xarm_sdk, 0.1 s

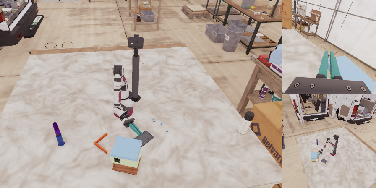R 288 372 241, 25 96 -14, 94 -21 26, 6. Camera 1042 869 1292, -65 -43 -63, -57 82 3
arm.set_servo_cartesian([288.5, 371.6, 241.2, 118.8, -73.1, 137.8])
arm.set_gripper_position(66)

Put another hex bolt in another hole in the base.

arm.set_servo_cartesian([298.6, 367.9, 243.3, 134.9, -77.9, 115.4])
arm.set_gripper_position(0)
